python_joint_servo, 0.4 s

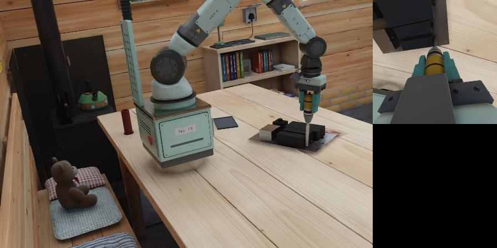R joints 27 42 9 103 -5 39 -43, 453 -186 163, -3 7 -100, 44 -89 -8, 35. Camera -417 -1296 622, 32 89 -33, 92 -37 -11
arm.servo_j([0.469, 0.736, 0.154, 1.792, -0.080, 0.674, -0.751])
arm.gripper.move(0.035)

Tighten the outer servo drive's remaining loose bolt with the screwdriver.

arm.servo_j([0.467, 0.741, 0.152, 1.794, -0.082, 0.670, -0.749])
arm.gripper.move(0.000)
